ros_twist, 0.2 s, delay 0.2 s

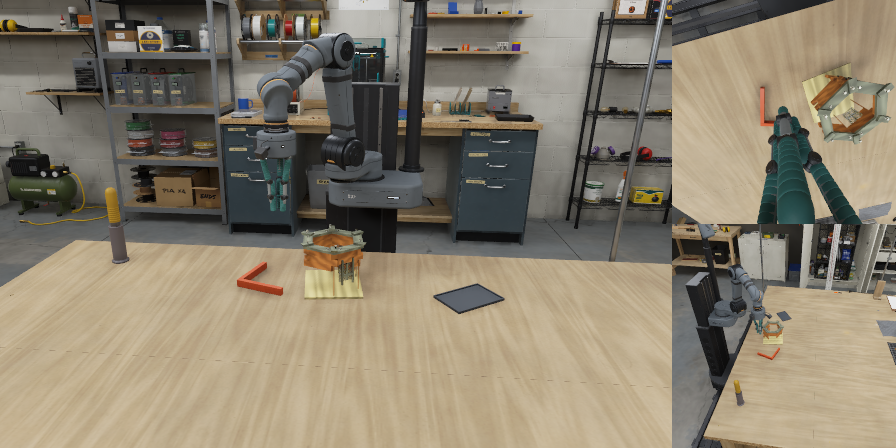R 407 -204 192, 0 0 -100, -49 87 0, 14. Base. Camera 1677 70 595, -94 -9 -33, -10 100 0

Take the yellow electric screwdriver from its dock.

twist: {linear: {x: 0.000, y: 0.000, z: 0.000}, angular: {x: 0.00, y: 0.00, z: 0.00}}
gripper: {position: 0.014}
cmd_vel: {linear: {x: 0.000, y: -0.210}, angular: {z: -0.01}}
